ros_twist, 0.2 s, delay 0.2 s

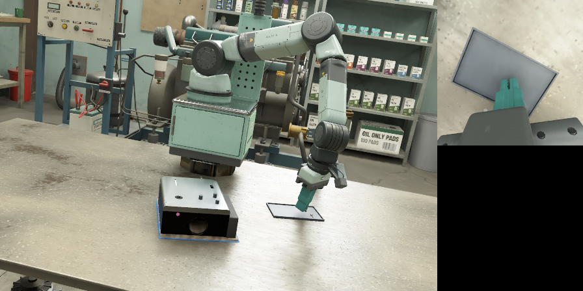R 261 335 28, -12 -17 -98, -83 55 0, 2. Camera 1536 284 501, -95 -16 -26, -20 97 14

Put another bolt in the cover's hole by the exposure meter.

twist: {linear: {x: 0.000, y: -0.001, z: -0.014}, angular: {x: 0.00, y: 0.00, z: 0.04}}
gripper: {position: 0.000}
